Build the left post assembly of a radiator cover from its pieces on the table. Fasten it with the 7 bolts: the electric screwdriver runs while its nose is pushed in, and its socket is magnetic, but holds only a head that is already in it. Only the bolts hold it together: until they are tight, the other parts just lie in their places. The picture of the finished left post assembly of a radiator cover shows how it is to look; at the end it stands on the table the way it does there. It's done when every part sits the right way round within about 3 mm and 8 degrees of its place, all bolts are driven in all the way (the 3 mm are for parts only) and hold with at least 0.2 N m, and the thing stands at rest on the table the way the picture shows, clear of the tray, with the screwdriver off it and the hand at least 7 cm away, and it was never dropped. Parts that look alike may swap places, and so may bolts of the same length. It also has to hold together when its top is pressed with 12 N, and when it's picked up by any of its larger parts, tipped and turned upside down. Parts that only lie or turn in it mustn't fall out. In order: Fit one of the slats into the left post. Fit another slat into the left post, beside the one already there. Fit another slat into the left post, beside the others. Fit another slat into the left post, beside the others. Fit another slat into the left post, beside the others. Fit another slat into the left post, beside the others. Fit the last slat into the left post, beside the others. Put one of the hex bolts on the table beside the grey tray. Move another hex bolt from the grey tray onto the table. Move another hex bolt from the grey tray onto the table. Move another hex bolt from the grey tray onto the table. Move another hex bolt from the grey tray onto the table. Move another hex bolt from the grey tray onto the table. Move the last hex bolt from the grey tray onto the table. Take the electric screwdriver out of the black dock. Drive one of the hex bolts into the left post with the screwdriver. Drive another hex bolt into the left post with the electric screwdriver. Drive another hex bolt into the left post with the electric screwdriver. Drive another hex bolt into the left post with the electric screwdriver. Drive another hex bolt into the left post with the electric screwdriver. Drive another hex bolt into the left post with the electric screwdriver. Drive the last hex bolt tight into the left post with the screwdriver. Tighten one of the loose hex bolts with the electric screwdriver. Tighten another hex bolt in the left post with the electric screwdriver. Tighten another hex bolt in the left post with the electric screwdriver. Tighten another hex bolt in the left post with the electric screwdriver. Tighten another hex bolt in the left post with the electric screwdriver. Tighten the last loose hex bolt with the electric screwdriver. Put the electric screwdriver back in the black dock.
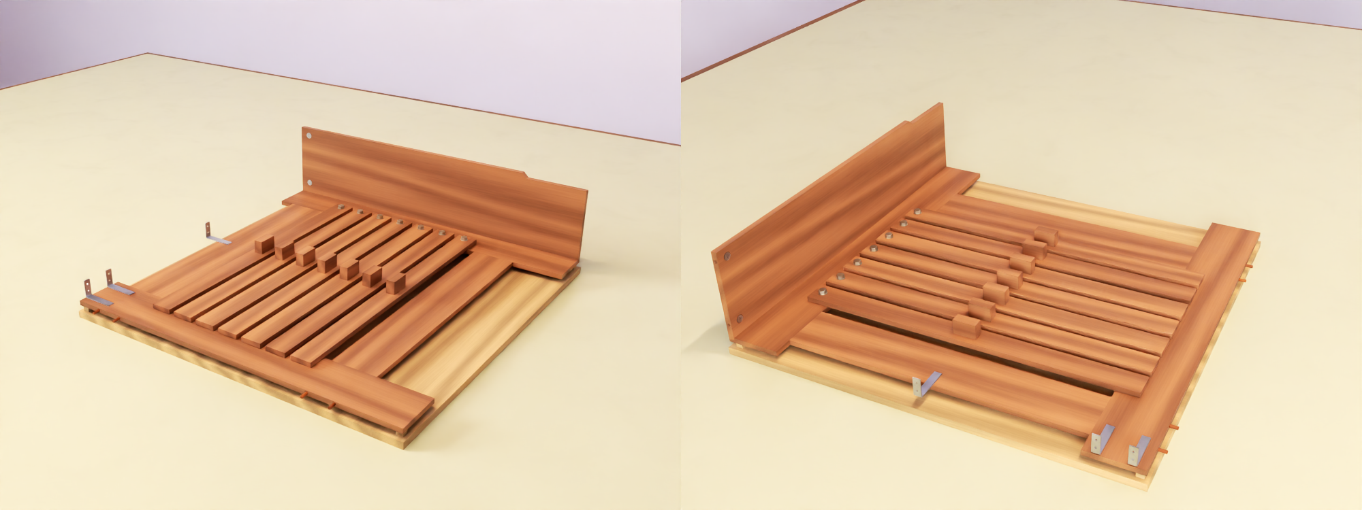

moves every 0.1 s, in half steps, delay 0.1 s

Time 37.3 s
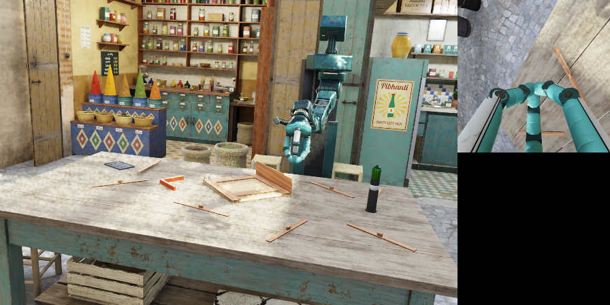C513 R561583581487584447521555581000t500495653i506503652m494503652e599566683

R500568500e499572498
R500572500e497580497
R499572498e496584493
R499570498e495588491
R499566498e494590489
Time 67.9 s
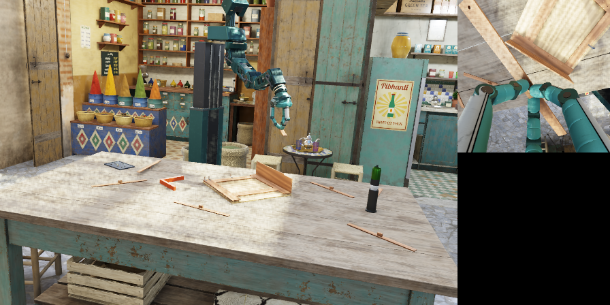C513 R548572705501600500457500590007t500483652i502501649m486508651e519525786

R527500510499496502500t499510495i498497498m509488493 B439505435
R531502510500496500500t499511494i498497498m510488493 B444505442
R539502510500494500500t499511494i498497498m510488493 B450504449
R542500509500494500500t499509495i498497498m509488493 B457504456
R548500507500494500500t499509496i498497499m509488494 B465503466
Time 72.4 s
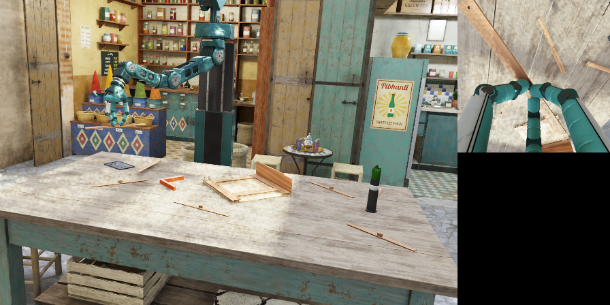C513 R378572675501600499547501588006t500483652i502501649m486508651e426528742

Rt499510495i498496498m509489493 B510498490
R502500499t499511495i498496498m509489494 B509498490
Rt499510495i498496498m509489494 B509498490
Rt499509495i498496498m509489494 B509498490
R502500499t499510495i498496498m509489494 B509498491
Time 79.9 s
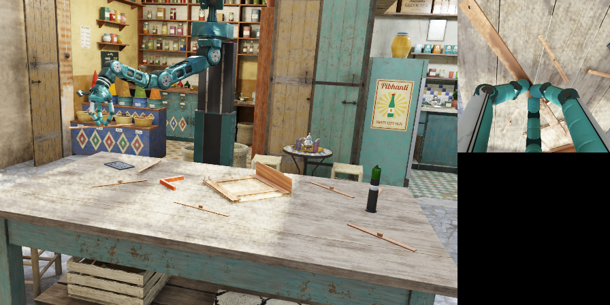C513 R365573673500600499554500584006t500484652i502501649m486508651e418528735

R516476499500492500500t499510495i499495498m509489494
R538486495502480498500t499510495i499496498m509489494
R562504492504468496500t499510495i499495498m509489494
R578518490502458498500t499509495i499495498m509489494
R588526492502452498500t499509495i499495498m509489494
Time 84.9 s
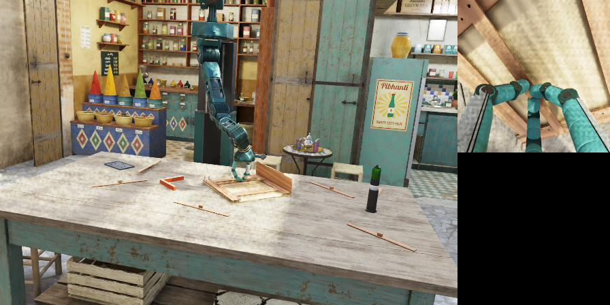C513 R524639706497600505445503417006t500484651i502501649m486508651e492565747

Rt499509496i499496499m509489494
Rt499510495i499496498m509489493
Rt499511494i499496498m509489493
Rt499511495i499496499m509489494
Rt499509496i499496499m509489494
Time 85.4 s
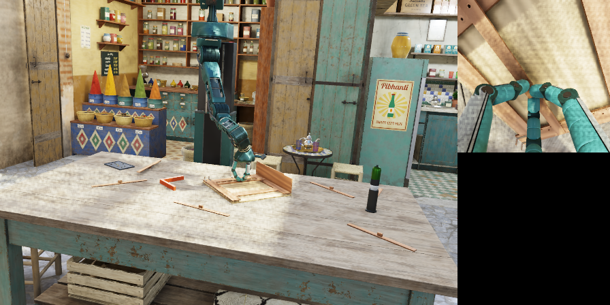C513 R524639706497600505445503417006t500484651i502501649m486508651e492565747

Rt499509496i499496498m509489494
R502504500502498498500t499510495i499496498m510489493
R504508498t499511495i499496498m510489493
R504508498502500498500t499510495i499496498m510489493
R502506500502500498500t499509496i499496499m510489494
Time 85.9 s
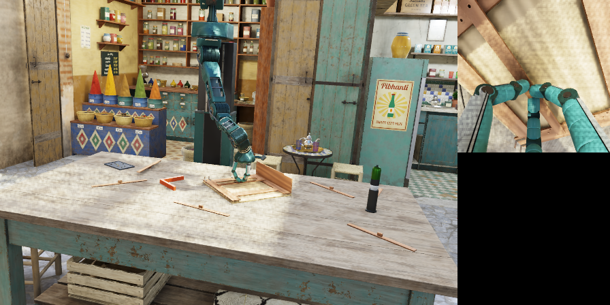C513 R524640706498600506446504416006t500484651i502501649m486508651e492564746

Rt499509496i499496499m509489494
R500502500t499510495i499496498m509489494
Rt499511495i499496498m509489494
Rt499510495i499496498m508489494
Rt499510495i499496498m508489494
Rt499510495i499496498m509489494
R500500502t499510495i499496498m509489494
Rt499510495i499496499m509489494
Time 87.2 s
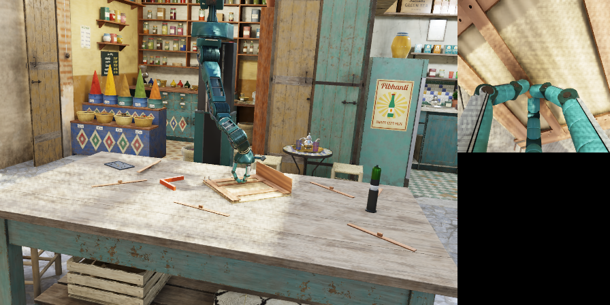C513 R524641706499600507446505416006t500484651i502501649m486508651e492564745

R502500500t499509495i499496499m509489494
Rt499510495i499496499m509489494
R500502502t499510495i499496499m509489494
Rt499510495i499496498m509489494
Rt500508496i493496495
Rt500507497i493496495
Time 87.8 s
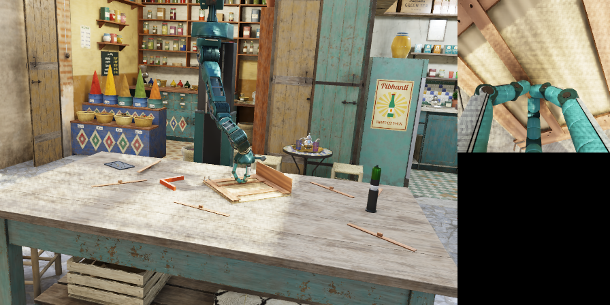C513 R525641705499600507446505416004t500485650i501501649m487507651e492564745

hold
Ri494497496
hold
hold
hold
hold
Ri495497497
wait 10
R500500502m511493494
Rt500504498i497498498m506496497
R500498502t500501500i499500500m501500500
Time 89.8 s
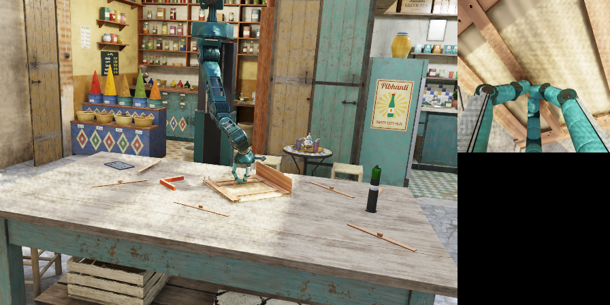C513 R524641706499600507446505416003t500485651i501500648m487507651e492564745

Rt500499500i501500500m499500500
Rt500498500i502501500m499501500
Rt500498500i502501500m498501500
Rt500497500i503502500m498501500
Rt500492501i512507502m492505500
R500500500i517510503m492505501
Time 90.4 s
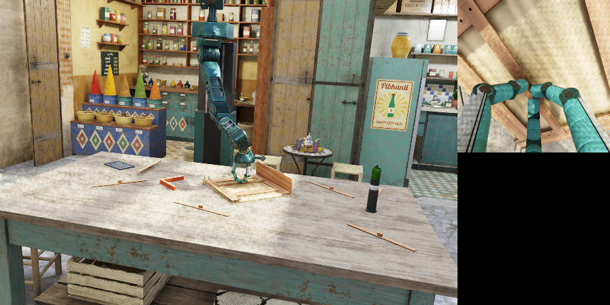C513 R525641706499600507446505416014t500480651i505503649m483510651e492564745

R500500500498500502500i515509503m495503501
Ri510506502
R500498500500498500500
R500494500
R500486500
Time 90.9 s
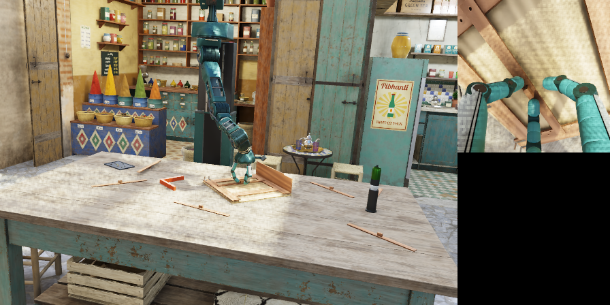C513 R525641706499600506446505416033t500475652i521512652m478513652e492564745

R500478500
R500480500
R500490500
hold
hold
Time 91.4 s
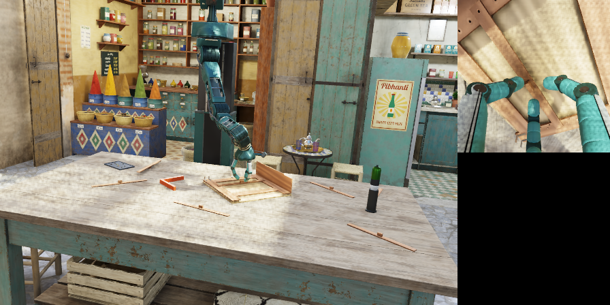C513 R525637706499600506446505416033t500475652i521512652m478513652e492565747

R500500500
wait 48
R500494498500502500500
R497478492498506500500
R489468483494512500500
R472472468490526505500
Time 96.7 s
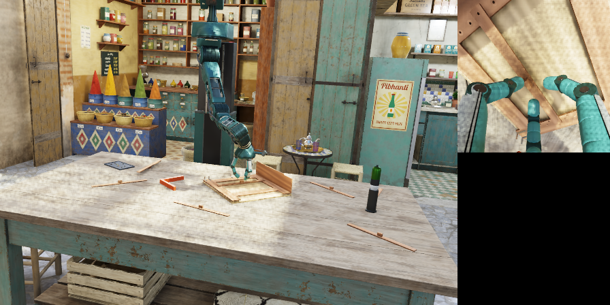C513 R524633704499600504442503418033t500475652i521512652m478513652e491566747

R453480455491540509500
R430490449493550511500
R416498452495554512500
R411502458497556512500i501500500
R411506462497556512500
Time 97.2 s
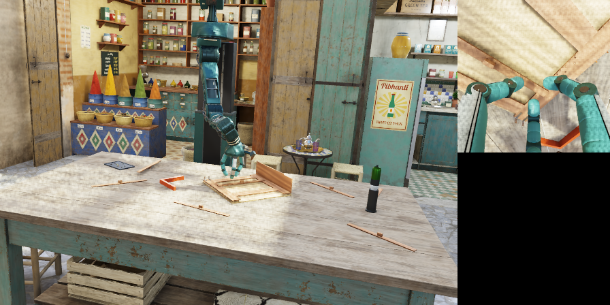C513 R505631691490599501413492452033t500475652i521512652m478513652e482567747

R407510467499556512500
R406512469499556510500
R402510471497558510500
R402506475497556510500
R404504479499556508500
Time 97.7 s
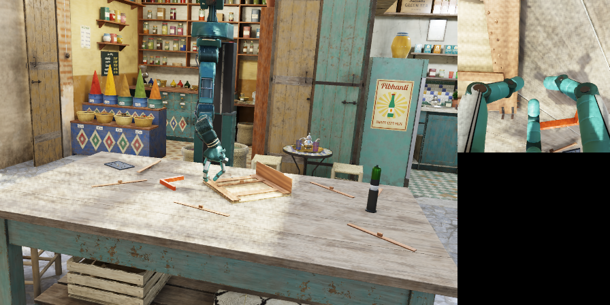C513 R479633683483598508402483503034t500475652i522513652m478513652e472567745

R406502481496556506500
R405502485496558506500
R405500487496558506500
R405500491496556506500
R402502497494556504500
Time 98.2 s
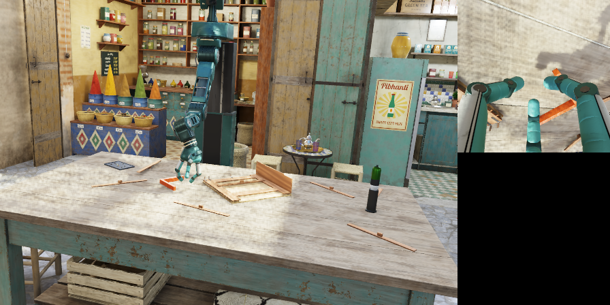C513 R453634680484598515418479553034t500475652i522513652m478513652e462565744

R400504501494556504500
R400504503494556504500
R400502507494556504500
R403502513494556502500
R403500519492556503500
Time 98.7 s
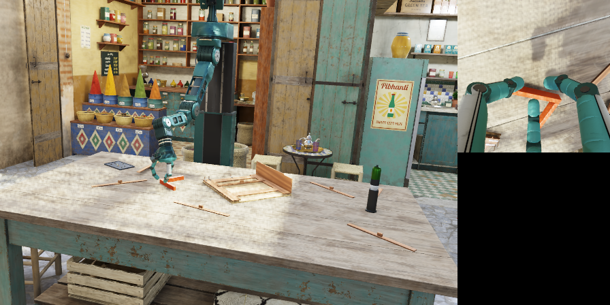C513 R429634681490598517453480586034t500475652i522513652m478513652e453564746

R404500525490556503500
R402502529490556501500
R400502533490556501500
R400500535488556501500
R404500535488554501500
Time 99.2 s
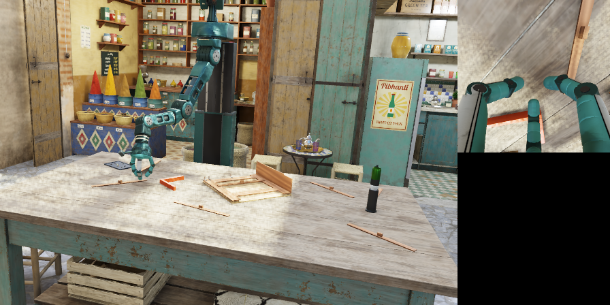C513 R400635689499599511509490599034t500475652i522513652m478513652e441564752

R408502533488548503500
R416504530488542503500
R432504531490536501500
R448506526492528501500
R465514517496518502500
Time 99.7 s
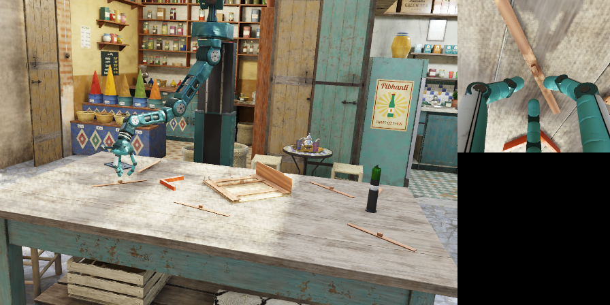C513 R379636697501600501545499589034t500475652i522513652m478513652e433563757

R480520507498508502500
hold
hold
hold
hold
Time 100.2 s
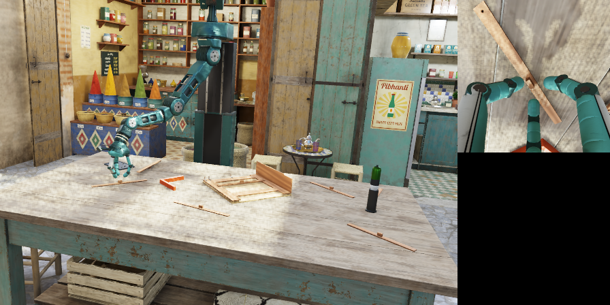C513 R377638698500600500548500588034t500475652i522513652m478513652e432562756

hold
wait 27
R500504500
R500514502
R500520502
R500520502500502500500
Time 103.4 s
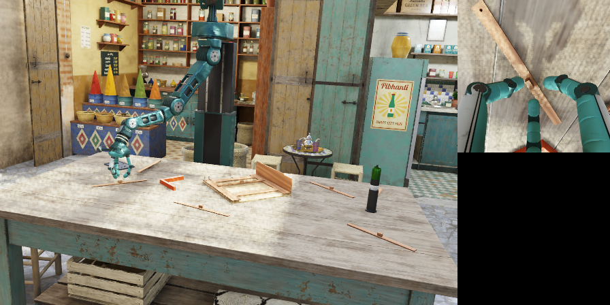C513 R377640698500600500548500588034t500475652i522513652m478513652e431561756

R500518502
R498516502
R498514502t500503500i497498500m503498500
R500508500t500504500i496498500m504498500
R500504498i496498500m504498500
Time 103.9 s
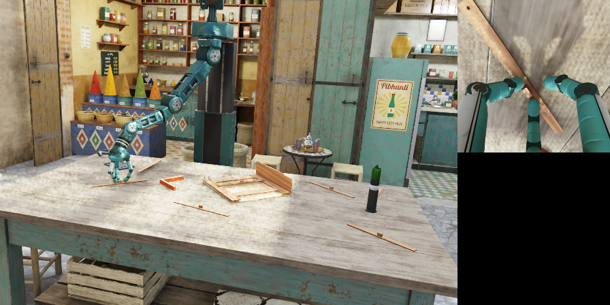C513 R377645699500600500549500587031t500477652i521512652m479512652e429559754

Rt500504500i496498500m504498500
Rt500504500i496498500m504498500
Ri496498500m504498500
Rt500499500i496498500m504498500
Ri496498500m499500500
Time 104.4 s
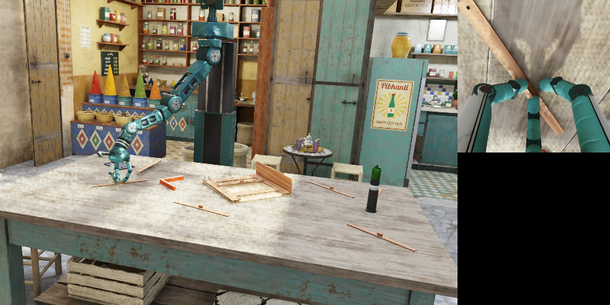C513 R377645698500600500549500587020t500481652i516509652m484509652e429558754

Ri496498500
Ri496498500
Ri496498500
Ri496497500
Ri495497500
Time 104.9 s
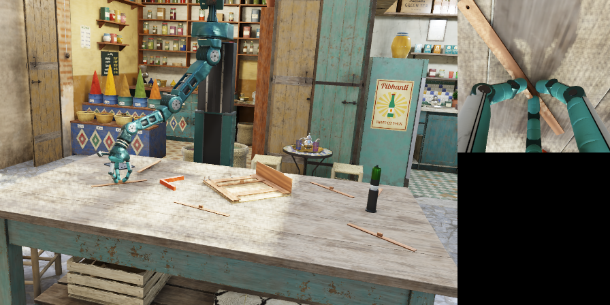C513 R377645698500600500549500587017t500480652i510506653m484509652e429558754

Ri495497500
Rt500501500i498499499m502499500
Rt500506498i494496495m507496497
Rt500510496i490494492m512493494
Rt500510495i489494492m513492493
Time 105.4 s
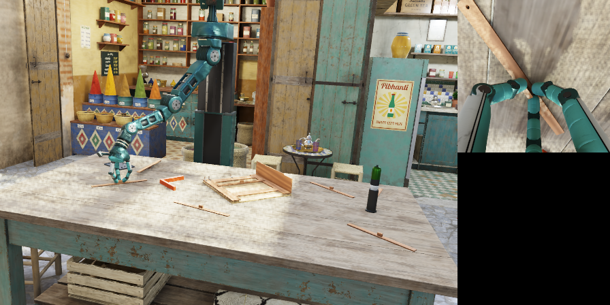C513 R377645698500600500549500587011t500481652i504502651m485509652e429559754

Rt500509496i493496495
Ri494496496
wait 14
Rm511492493
Rm511492493
Rm511492494
Rm511492494
Rm511492494
Rm511492494
Rm511492494
Rm511492494
Ri495497497m511492494
R502496500m511492494
R502488500t500509496m511492493
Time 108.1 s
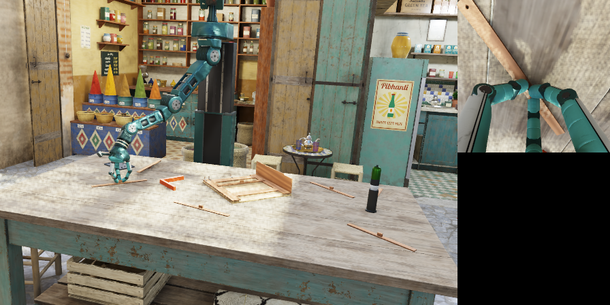C513 R377645698500600500549500587006t500482651i501500649m486508651e429559754

R512478495500494500500m511492494
R527466490502488500500m511491494
R549464478504476500500m511491494
R568468463504462498500m511491494
R579476456504454496500m511491493
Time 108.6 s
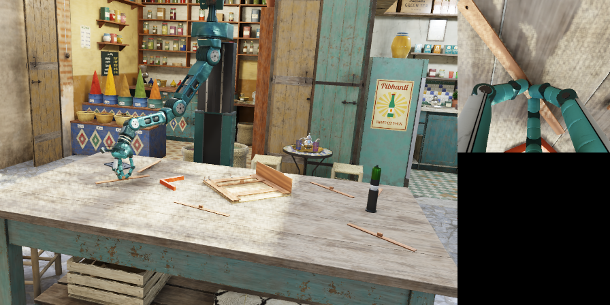C513 R384638695500600502537499593006t500482651i501500649m486508651e437564756

R581480454504452496500m510491493
R583484454502450496500m510491493
R583488452500450498500m510491494
R583492454498450498500m510491494
R585492456498450496500m510491494
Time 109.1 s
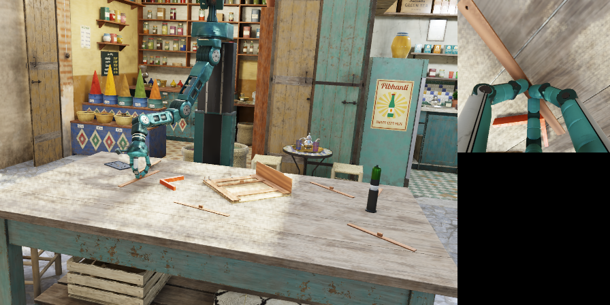C513 R407633682500600504491496600006t500482651i500500649m486508651e443564751

R587494462498452496500m510491494
R594496467498452498500m510491494
R600500475500452498500m510491494
R605502478500452498500m510491494
R607502480500452500500m510491494
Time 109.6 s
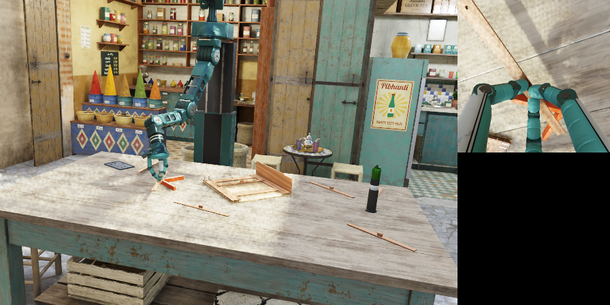C513 R432632673500600503448498585006t500482651i500500649m486508651e451564745

R607500484502454500500m510491494
R606496490504454500500m510491494
R606492496504454498500m510491494
R606492502502456496500m510490494
R607490504502456496500m510490494
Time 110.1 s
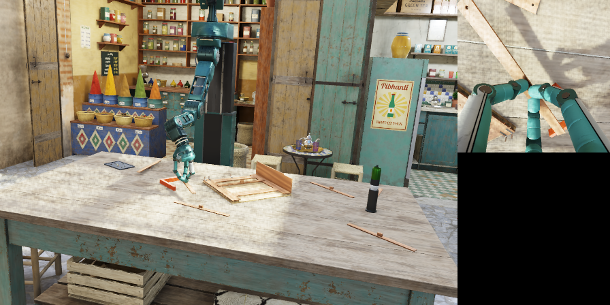C513 R461632671499600505416496555006t500482651i500500649m486508651e462563741

R607486510502454496500m510490494
R607482516500454494500m510490494
R606482523500454494500m510490494
R600486525500452494500m510490494
R594488527500450494500m510490494
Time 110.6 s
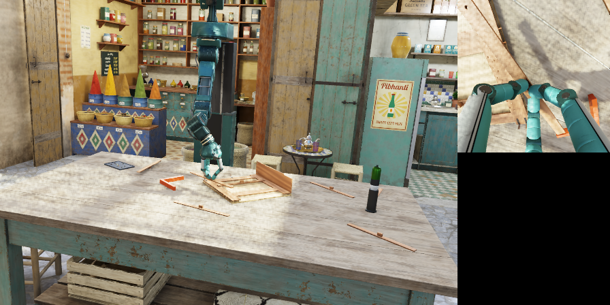C513 R490628675500600505401500515006t500482651i500500649m486508651e474563740

R588490532500450494500m510490494
R581492536498452494500m510490494
R573498541498452496500m510490494
R565504543498452498500m510490493
R557508544496452498500m510490493
